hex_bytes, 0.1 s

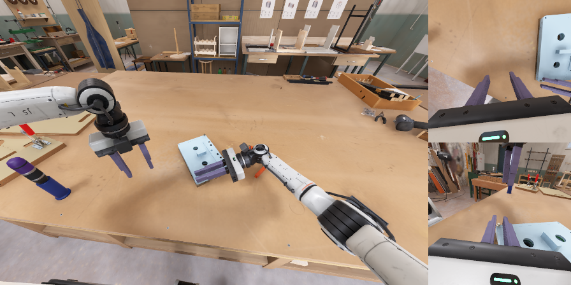R -61 476 318, -94 25 -23, -23 3 97, 19. L -251 395 293, 0 100 1, 85 0 53, 58. Base. Camera 534, 0 68 73, 100 0 0

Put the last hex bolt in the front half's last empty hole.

8517DE79F7E57B881BDA98008008008008008008CF800800800
